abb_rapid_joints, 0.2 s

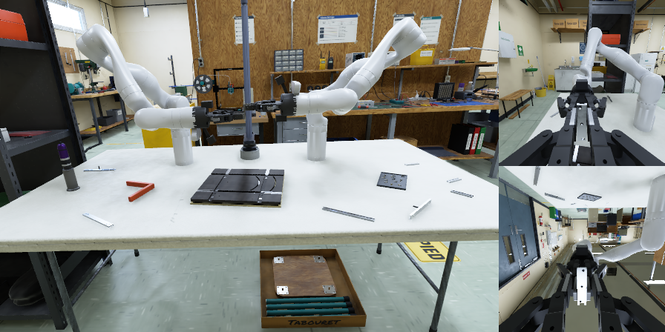R joints -29 54 -41 120 -80 60 163, 431 -23 286, 0 100 1, -100 0 1, 30. L joints -39 58 -60 120 -73 45 154, 431 24 314, 0 -100 -1, -100 0 1, 13. Camera 1373 41 430, -94 -3 -33, -2 100 -4
T_ROB_R: MoveAbsJ [-28.8,53.8,-41.4,120.4,-80.2,59.6,162.7], vmax, fine, tool0;
T_ROB_R: g_MoveTo 30.1;
T_ROB_L: MoveAbsJ [-38.5,58.3,-59.5,120.2,-73.3,44.8,153.7], vmax, fine, tool0;
T_ROB_L: g_MoveTo 13.1;

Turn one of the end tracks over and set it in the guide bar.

T_ROB_R: g_MoveTo 9.1;
T_ROB_L: g_MoveTo 8.4;
